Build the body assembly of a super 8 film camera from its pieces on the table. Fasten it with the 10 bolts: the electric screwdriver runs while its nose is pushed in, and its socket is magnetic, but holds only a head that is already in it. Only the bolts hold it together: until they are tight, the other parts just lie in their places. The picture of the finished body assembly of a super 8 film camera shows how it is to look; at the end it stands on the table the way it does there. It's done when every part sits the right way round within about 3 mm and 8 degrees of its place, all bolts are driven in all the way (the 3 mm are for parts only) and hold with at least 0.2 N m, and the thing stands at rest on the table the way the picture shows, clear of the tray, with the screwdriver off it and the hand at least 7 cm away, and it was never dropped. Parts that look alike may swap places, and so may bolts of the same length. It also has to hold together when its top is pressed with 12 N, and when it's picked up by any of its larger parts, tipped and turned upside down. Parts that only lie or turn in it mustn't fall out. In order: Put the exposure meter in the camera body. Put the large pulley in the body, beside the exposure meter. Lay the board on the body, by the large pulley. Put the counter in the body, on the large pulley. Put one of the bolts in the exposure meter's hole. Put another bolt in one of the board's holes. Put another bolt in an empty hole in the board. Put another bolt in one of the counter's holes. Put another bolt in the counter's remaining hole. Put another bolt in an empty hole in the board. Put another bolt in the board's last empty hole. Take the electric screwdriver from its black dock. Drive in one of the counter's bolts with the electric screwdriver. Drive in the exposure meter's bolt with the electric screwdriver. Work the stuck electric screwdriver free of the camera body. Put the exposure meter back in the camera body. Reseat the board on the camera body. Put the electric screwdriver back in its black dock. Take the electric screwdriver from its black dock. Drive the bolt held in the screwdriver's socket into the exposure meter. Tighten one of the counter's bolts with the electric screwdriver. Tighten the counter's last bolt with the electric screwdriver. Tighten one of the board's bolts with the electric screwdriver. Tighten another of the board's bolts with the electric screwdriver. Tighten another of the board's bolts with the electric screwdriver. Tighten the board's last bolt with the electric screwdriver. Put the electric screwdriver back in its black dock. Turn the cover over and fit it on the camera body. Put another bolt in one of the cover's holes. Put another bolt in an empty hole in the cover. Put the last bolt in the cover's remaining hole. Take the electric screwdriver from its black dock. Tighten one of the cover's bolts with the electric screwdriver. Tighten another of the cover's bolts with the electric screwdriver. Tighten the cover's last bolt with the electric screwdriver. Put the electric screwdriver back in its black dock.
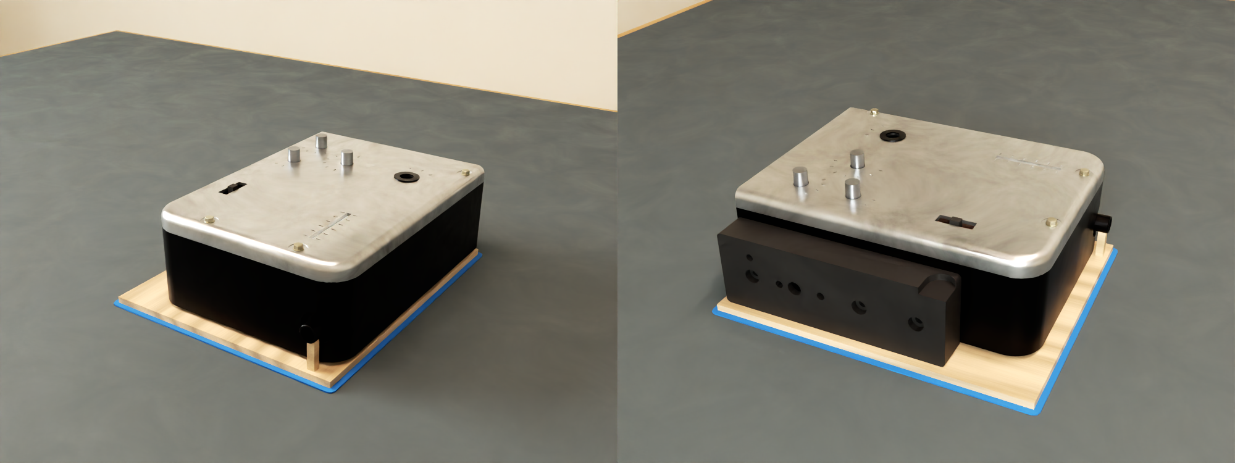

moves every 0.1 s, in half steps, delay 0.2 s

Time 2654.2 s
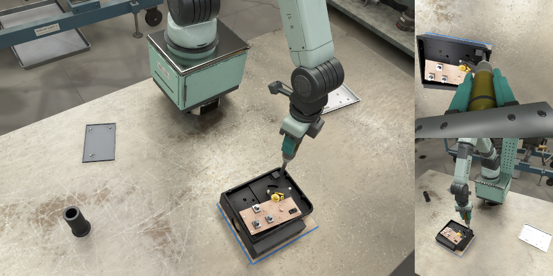C553 R565655361509600503564492576033e524538403

R501500502500500500500
hold
hold
hold
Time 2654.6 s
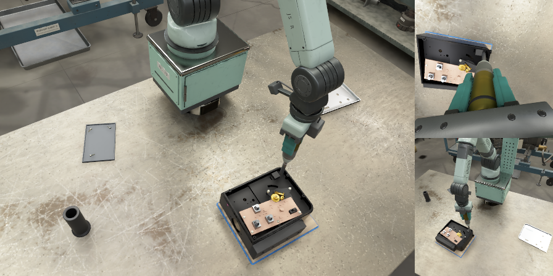C553 R565655361509600503564492577033e524538403

hold
hold
hold
R500500500
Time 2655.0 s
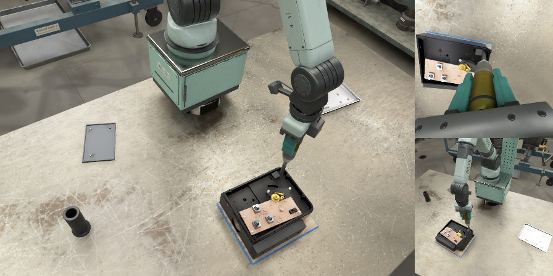C553 R565655361509600503564492577033e524537403

hold
R501500502
hold
R499502503
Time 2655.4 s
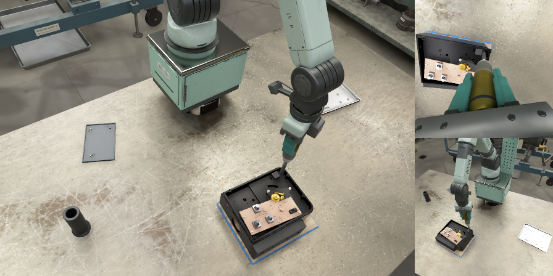C553 R565655361510599503564492577033e524537403

R499500503
hold
hold
R498504501
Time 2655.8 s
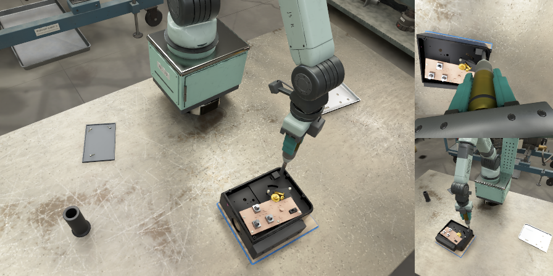C553 R565655361509600502564493577033e524537404

R501502502
hold
hold
hold
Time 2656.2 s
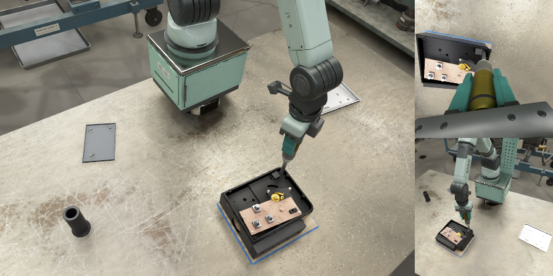C553 R565655361510600502564492576033e523537403

R497504499
R499502503
hold
R498502501
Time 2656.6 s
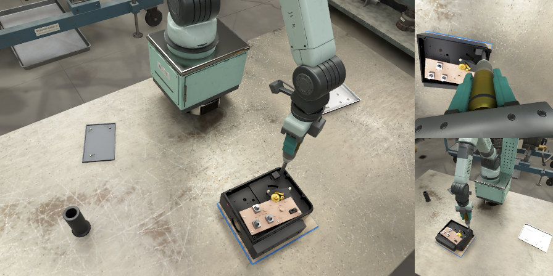C553 R565655361509600502564492577033e524537404

hold
hold
hold
hold
